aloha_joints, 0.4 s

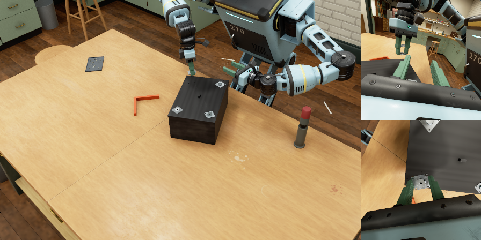R joints 147 12 -117 89 -58 66 -77, 510 -6 201, -1 13 -99, 62 78 10, 36. L joints 101 71 -86 115 -2 46 -103, 434 159 253, 0 -100 0, -100 0 -1, 48. Torso joints 377. Base. Camera 1552 1035 1210, -50 -55 -67, -70 71 -6
[1.767, 1.245, -1.498, 2.009, -0.033, 0.806, -1.797, 0.44, 2.561, 0.208, -2.036, 1.560, -1.007, 1.145, -1.336, 0.33, 0.377, 0.000, 0.000, 0.000]

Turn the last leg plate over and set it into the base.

[1.763, 1.243, -1.499, 2.007, -0.033, 0.806, -1.800, 0.44, 2.537, 0.140, -2.074, 1.519, -1.057, 1.205, -1.486, 0.24, 0.378, 0.000, 0.000, 0.000]
